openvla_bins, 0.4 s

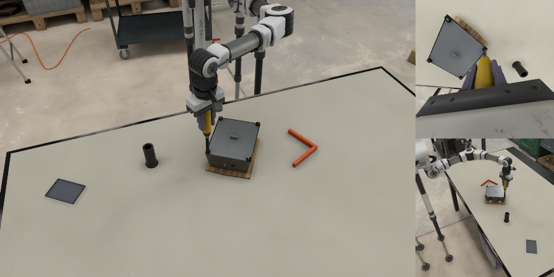R -3 -47 1062, 3 69 72, -80 45 -40, 30. Base. Camera 954, -4 -70 -72

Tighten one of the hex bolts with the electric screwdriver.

128 128 128 128 128 128 47 128 128 128
